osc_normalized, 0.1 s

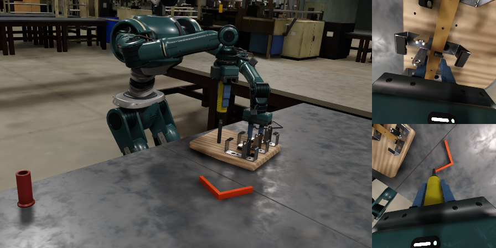R 541 -343 1051, 1 -1 -100, 71 -70 1, 33. L 551 -15 823, 0 0 -100, -100 7 0, 32. Base. Camera 1007 -1362 1353, -48 81 -33, 85 52 5

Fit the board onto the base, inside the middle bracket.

[0.000, 0.000, 0.000, 0.000, 0.000, 0.000, 1.00, 0.000, 0.000, 0.000, 0.000, 0.000, 0.000, 0.26, 0.000, 0.000, 0.000]
